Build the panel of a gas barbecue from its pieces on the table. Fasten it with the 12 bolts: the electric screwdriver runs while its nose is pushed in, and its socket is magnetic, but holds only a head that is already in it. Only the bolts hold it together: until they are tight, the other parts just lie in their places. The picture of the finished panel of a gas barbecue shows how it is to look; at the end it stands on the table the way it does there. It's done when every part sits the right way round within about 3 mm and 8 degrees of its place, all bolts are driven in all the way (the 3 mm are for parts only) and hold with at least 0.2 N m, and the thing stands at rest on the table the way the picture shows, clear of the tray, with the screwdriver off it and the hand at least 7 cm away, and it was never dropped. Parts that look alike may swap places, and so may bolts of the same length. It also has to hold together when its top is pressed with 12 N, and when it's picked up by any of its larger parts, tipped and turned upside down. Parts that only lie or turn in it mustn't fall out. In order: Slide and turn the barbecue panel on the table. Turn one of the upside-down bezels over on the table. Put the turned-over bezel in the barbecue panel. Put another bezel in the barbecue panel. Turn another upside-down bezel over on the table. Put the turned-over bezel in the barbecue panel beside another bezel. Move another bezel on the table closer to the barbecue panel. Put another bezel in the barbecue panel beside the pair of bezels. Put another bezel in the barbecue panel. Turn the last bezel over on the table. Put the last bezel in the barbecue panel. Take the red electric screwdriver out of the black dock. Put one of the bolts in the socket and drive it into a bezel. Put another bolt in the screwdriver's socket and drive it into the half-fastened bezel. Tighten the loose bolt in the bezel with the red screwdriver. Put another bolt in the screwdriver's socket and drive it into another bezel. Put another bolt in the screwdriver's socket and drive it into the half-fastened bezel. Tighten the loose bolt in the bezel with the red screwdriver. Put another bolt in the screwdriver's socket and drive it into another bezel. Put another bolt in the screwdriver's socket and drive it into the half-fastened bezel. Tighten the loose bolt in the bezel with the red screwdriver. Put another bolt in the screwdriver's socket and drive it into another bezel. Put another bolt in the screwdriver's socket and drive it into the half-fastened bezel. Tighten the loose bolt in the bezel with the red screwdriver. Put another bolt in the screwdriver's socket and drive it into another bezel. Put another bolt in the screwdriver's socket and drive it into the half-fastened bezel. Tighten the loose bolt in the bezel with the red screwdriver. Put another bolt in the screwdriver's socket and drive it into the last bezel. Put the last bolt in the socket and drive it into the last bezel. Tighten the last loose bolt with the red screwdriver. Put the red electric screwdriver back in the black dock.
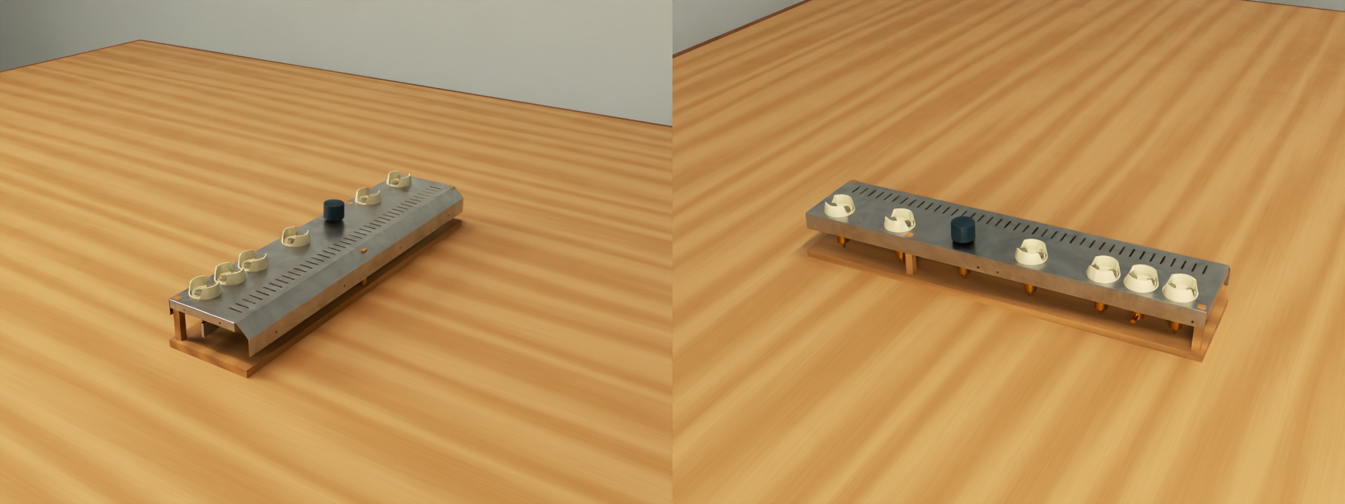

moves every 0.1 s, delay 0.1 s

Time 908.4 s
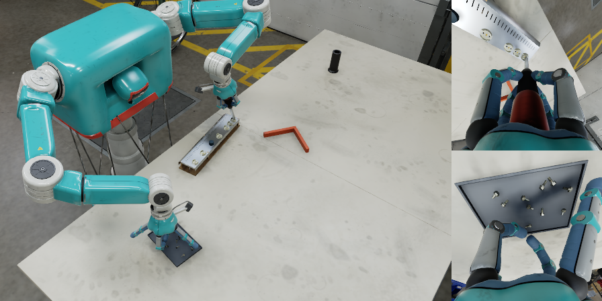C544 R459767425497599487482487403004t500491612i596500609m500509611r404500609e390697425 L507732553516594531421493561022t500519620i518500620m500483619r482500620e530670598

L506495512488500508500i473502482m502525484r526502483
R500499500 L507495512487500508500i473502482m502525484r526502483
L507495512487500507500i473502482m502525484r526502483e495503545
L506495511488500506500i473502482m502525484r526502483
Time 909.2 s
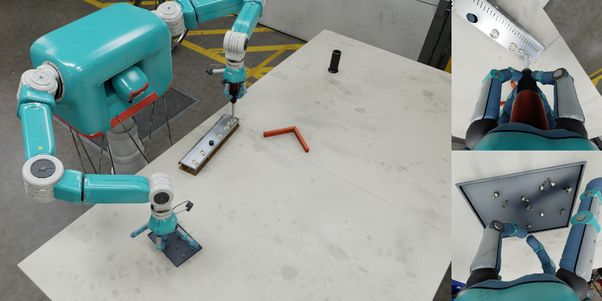C544 R459767425497599487482487403004t500491612i596500609m500509611r404500609e390696426 L511731560498600501422498562022t500519620i518500620m500483619r482500620e527669629

Li473502482m502525484r526502483
Li473502482m502525484r526502483
Li473502482m502525484r526502483
Li473502482m502525484r526502483
Li473502482m502525484r526502483
Li473502482m502525484r526502483
Li473502482m502525484r526502483
Li473502482m502525484r526502483
Li473502482m502525484r526502483
Li473502482m502525484r526502483
Li473502482m502525484r526502483
Li473502482m502525484r526502483
Li473502482m502525484r526502483
Li473502482m502525484r526502483
Li473502482m502525484r526502483
Li473502482m502524484r526502483
Li473502482m502524484r526502483
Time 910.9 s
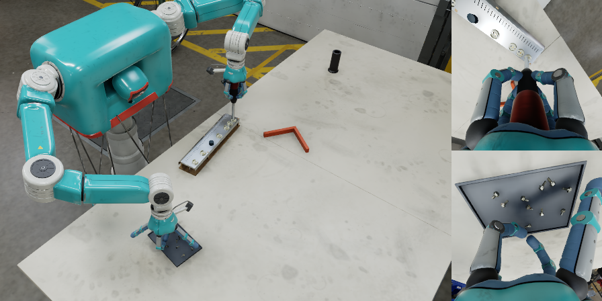C544 R459767425497599487482487403004t500491612i596500609m500509611r404500609e390696426 L511731560498600501422497562022t500519620i518500620m500483619r482500620e527669630

Li473502482m502525484r526502483
Li473502482m502525484r526502483
Li473502482m502524484r526502483
Li473502482m502524484r526502483
Li473502482m502524484r526502483
Li473502482m502524484r526502483
Li473502482m502524484r526502483
Li473502482m502524484r526502483
Li473502482m503524484r526502483
Li473502482m503524484r526502483
Li473502482m503524484r526502483
Li473502482m503524484r526502483
Li473502482m503524484r526502483
Li473502482m503524484r526502483
Li473502482m503524484r526502483
Li473502482m503524484r526502483
Li473502482m503524484r526502483
Li473502482m503524484r526502483
Li473502482m503524484r526502483
Li473502482m503524484r526502483
Li473502482m503524484r526502483
Li473502482m503524484r526502483
Li473502482m503524484r526502483
Li473502482m503524484r526502483
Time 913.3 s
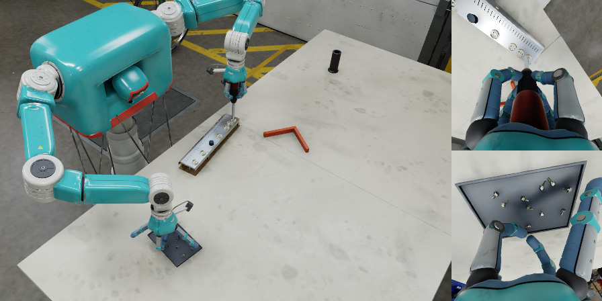C544 R459767425497599487482487403004t500491612i596500609m500509611r404500609e390696426 L511731560498600501422497562022t500519620i518500620m500483619r482500620e527669630

Li473502482m503524484r526502483
Li473502482m503524484r526502483
Li473502482m503524484r526502483
Li473502482m503524484r526502483
Li473502482m503524484r526502483
L499498501i473502481m503524484r526502483
Li473502481m503524484r526502483
L499499501i473502482m503524484r526502483
L499500501i473502482m503524484r526502483
L499500500i473502481m503524484r526502483
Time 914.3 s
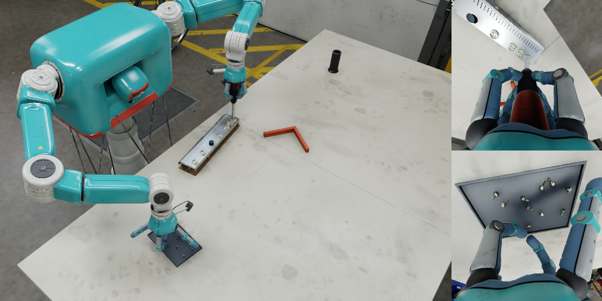C544 R459767425497599487482487403004t500491612i596500609m500509611r404500609e390696426 L511731560498600501422497562022t500519620i518500620m500483619r482500620e527669630

L499500500i473502481m503524484r526502483
Li473502481m503524484r526502483
L499499501i473502481m503524484r526502483
L499499501i473502481m503524484r526502483
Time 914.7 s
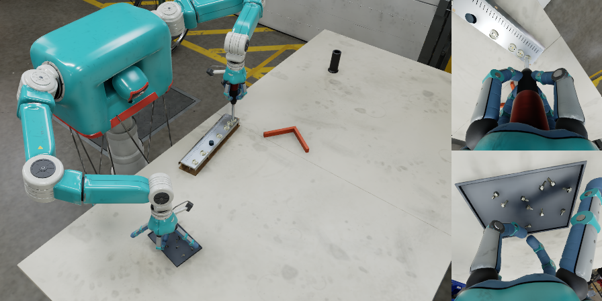C544 R459767425497599487482487403004t500491612i596500609m500509611r404500609e390696426 L511732560498600501422497562022t500519620i518500620m500483619r482500620e527669630

Li473502481m503524484r526502483
Li473502481m503524484r526502483
Li473502481m503524484r526502483
Li473502481m503524484r526502483
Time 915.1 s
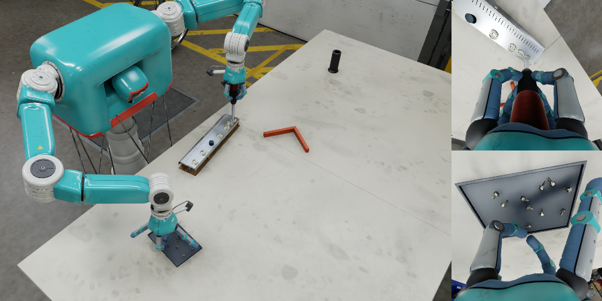C544 R459767425497599487482487403004t500491612i596500609m500509611r404500609e390696426 L511732560498600501422498562022t500519620i518500620m500483619r482500620e527670630

Li473502481m503524484r526502483
Li473502481m503524484r526502483
Li473502481m503524484r526502483
Li473502481m503524484r526502483
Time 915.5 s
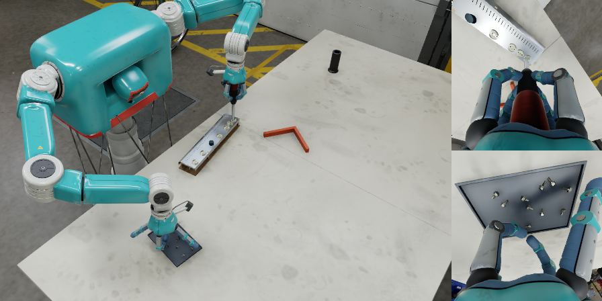C544 R459767425497599487482487403004t500491612i596500609m500509611r404500609e390696426 L511732560498600501422498562022t500519620i518500620m500483619r482500620e527670630

Li473502481m503524484r526502483
Li473502481m503524484r526502483
Li473502481m503524484r526502483
Li473502481m503524484r526502483
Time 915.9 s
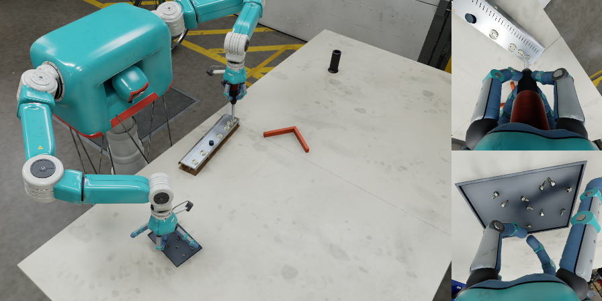C544 R459767425497599487482487403004t500491612i596500609m500509611r404500609e390696426 L511732560498600501422498562022t500519620i518500620m500483619r482500620e527670630

Li473502481m503524484r526502483
Li473502481m503524484r526502483
Li473502481m503524484r526502483
Li473502481m503524484r526502483
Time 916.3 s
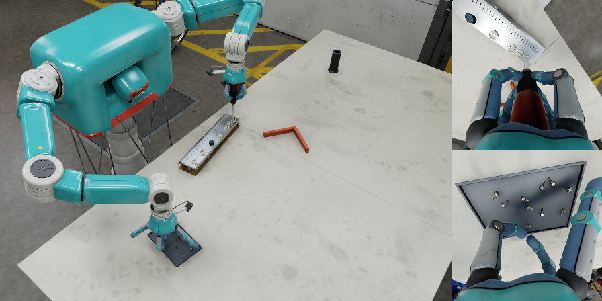C544 R459767425497599487482487403004t500491612i596500609m500509611r404500609e390696426 L511732560498600501422498562022t500519620i518500620m500483619r482500620e527670630

Li473502481m503524484r526502483
Li473502481m503524484r526502483
Li473502481m503524484r526502483
Li473502481m503524484r526502483
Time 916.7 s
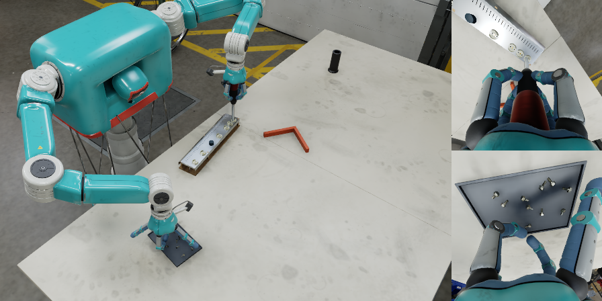C544 R459767425497599487482487403004t500491612i596500609m500509611r404500609e390696426 L511732560498600501422498562022t500519620i518500620m500483619r482500620e527670630

Li473502481m503524484r526502483
Li473502481m503524484r526502483
Li473502481m503524484r526502483
Li473502481m503524484r526502483
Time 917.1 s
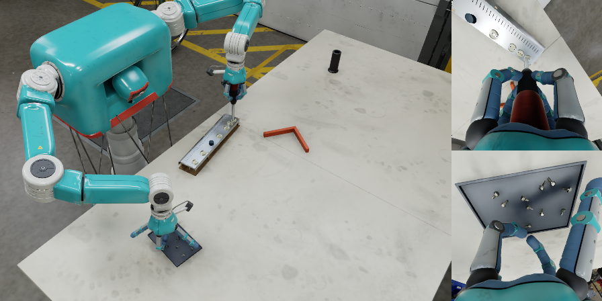C544 R459767425497599487482487403004t500491612i596500609m500509611r404500609e390696426 L511732560498600501422498562022t500519620i518500620m500483619r482500620e527670630

Li473502481m503524484r526502483
Li473502481m503524484r526502483
Li473502481m503524484r526502483
Li473502481m503524484r526502483
